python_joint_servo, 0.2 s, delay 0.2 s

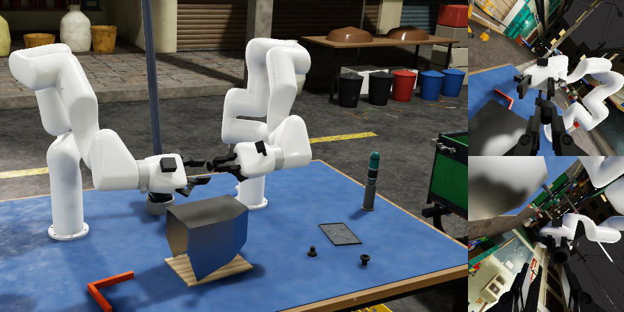R joints 63 -10 -52 140 90 74 -95, 435 -39 312, 0 100 -7, -77 5 63, 46. L joints 40 -10 -31 145 94 80 -92, 410 42 315, 0 -100 0, -70 0 71, 14. Camera 1766 -600 882, -84 42 -34, 43 90 5
right.servo_j([1.104, -0.166, -0.913, 2.435, 1.567, 1.289, -1.653])
right.gripper.move(0.046)
left.servo_j([0.696, -0.175, -0.534, 2.533, 1.635, 1.391, -1.608])
left.gripper.move(0.014)

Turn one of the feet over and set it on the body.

right.servo_j([1.081, -0.245, -0.905, 2.529, 1.582, 1.300, -1.613])
left.servo_j([0.695, -0.175, -0.535, 2.533, 1.634, 1.391, -1.607])
left.gripper.move(0.000)
